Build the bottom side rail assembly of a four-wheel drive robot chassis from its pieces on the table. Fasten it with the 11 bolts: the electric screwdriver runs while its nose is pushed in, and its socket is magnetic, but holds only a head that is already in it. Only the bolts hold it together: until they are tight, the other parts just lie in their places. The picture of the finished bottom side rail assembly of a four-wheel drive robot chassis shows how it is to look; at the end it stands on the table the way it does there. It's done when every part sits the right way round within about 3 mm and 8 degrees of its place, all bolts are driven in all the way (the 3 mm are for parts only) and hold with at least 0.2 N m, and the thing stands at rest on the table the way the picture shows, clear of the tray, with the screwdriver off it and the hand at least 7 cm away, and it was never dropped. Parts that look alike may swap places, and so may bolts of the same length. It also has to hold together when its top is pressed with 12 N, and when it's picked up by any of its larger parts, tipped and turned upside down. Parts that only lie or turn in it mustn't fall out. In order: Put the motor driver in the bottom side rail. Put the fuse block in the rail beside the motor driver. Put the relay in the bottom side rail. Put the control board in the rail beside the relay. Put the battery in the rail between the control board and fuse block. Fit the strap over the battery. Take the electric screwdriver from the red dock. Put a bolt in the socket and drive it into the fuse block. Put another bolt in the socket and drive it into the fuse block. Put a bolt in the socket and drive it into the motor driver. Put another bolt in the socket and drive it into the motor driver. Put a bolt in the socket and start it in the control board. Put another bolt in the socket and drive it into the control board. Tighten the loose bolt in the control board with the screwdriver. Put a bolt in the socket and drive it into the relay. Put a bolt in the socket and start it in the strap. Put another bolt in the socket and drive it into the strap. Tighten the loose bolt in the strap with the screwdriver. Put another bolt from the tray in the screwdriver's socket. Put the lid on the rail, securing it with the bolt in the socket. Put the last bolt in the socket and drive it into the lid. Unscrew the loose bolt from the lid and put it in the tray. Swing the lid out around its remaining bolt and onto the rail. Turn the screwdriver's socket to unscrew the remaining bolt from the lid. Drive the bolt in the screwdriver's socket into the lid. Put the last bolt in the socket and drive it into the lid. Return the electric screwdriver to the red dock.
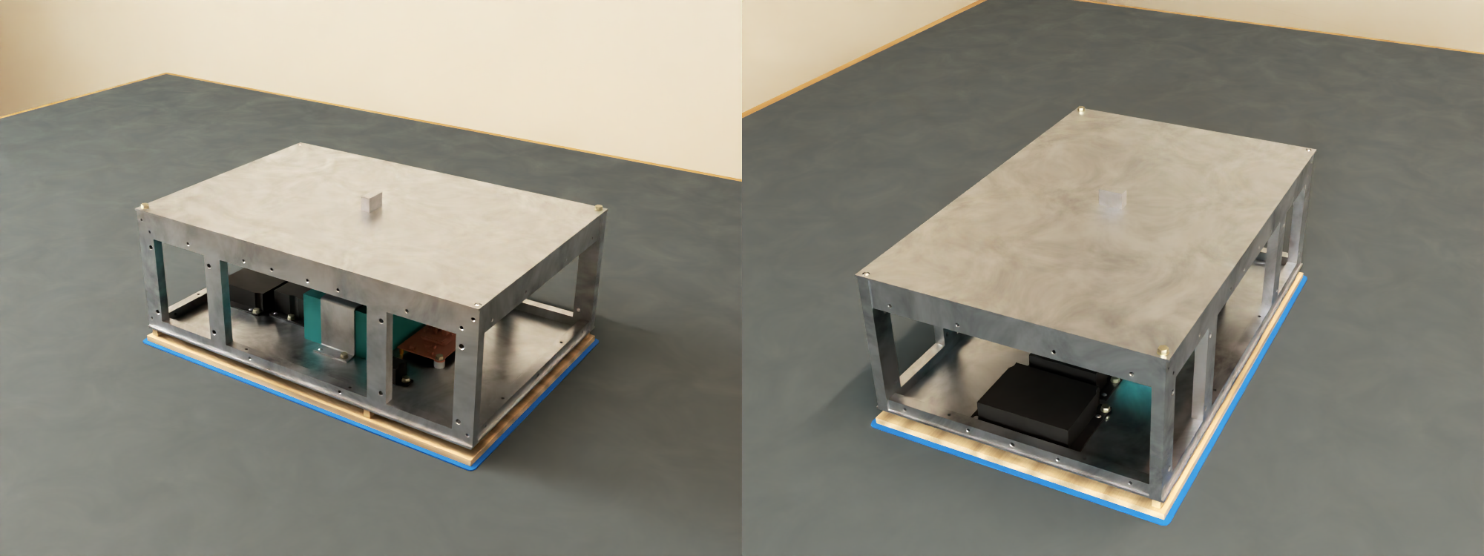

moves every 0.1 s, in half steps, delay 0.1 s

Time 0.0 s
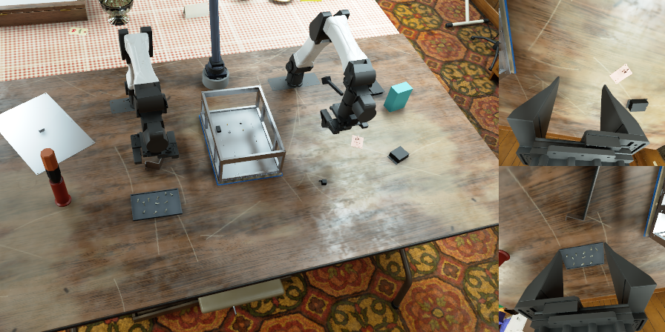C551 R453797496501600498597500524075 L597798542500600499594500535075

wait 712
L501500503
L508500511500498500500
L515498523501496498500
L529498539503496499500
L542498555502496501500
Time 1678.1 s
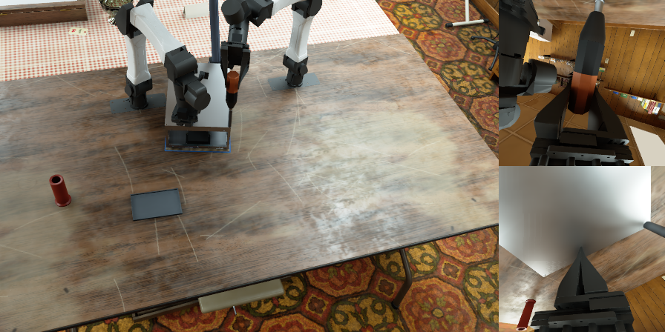C551 R482796530510599494597489477000 L511753527496532405600499495034

hold
hold
hold
hold
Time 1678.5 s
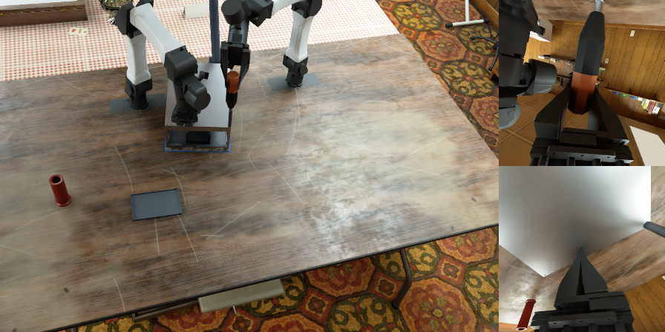C551 R482796530510599494597489477000 L511753527496532405600499495034

hold
hold
hold
hold
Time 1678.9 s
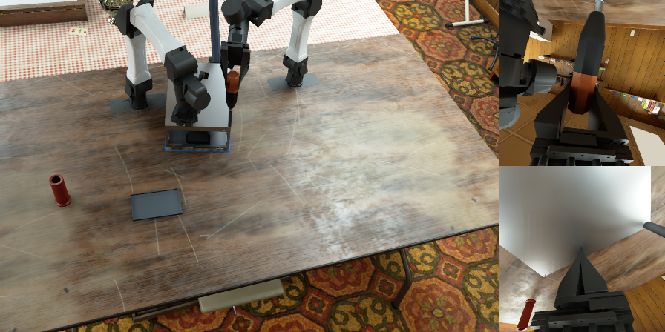C551 R482796530510599494597489477000 L511753527496532405600499495034

hold
hold
hold
hold
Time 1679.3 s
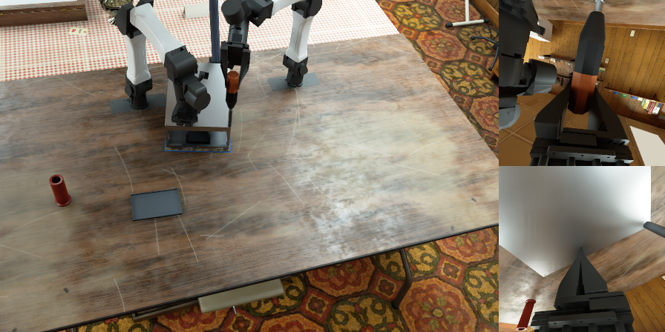C551 R482796530510599494597489477000 L511753527496532405600499495034

hold
hold
hold
hold
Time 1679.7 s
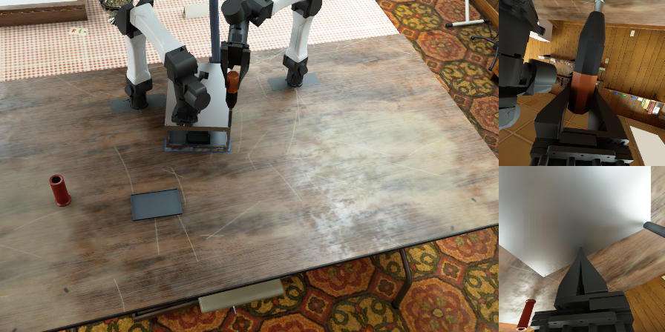C551 R482796530510599494597489477000 L511753527496532405600499495034

hold
hold
hold
hold
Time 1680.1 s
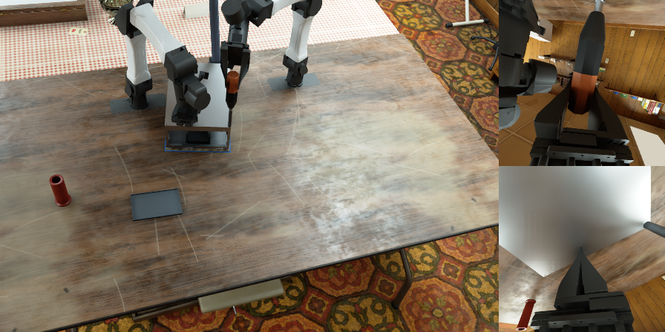C551 R482796530510599494597489477000 L511753527496532405600499495034

hold
hold
hold
hold
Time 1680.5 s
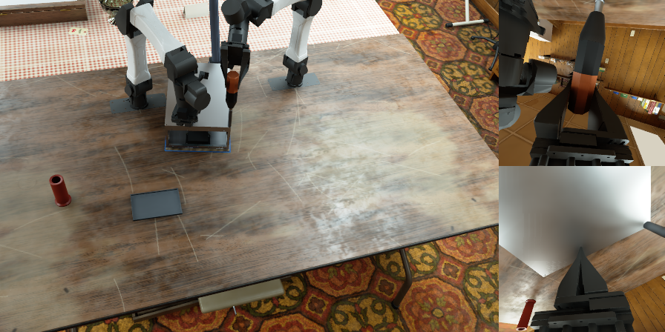C551 R482796530510599494597489477000 L511753527496532405600499495034

hold
hold
hold
hold
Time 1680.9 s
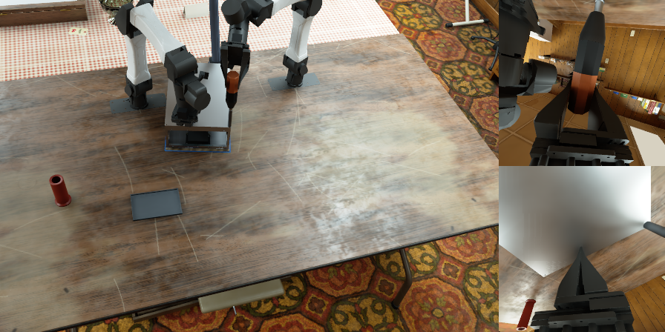C551 R482796530510599494597489477000 L511753527496532405600499495034

hold
hold
hold
hold
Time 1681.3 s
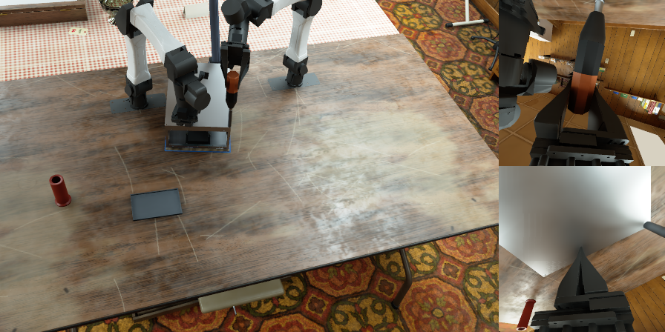C551 R482796530510599494597489477000 L511753527496532405600499495034

hold
hold
hold
hold
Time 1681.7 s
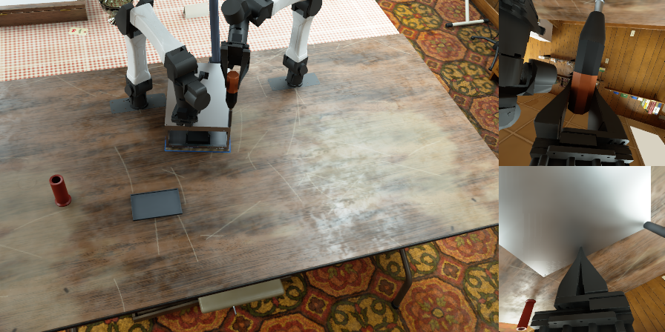C551 R482796530510599494597489477000 L511753527496532405600499495034

hold
hold
hold
hold
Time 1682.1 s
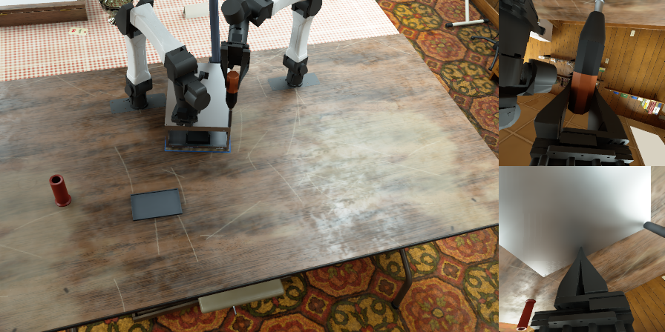C551 R482796530510599494597489477000 L511753527496532405600499495034

hold
hold
hold
hold
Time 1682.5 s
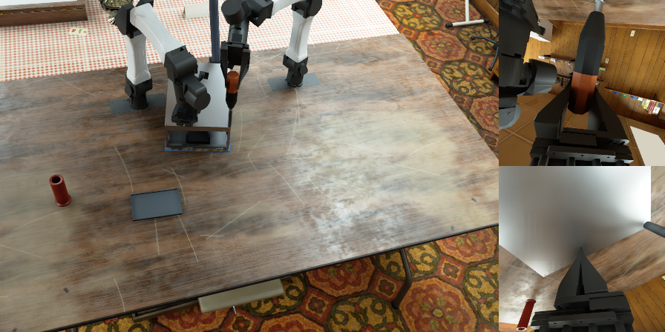C551 R482796530510599494597489477000 L511753527496532405600499495034

hold
hold
hold
hold
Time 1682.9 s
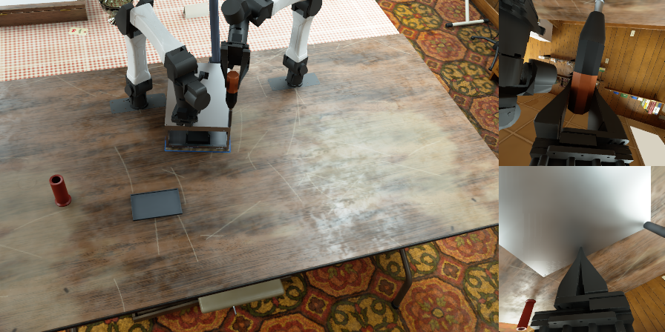C551 R482796530510599494597489477000 L511753527496532405600499495034

hold
hold
hold
hold
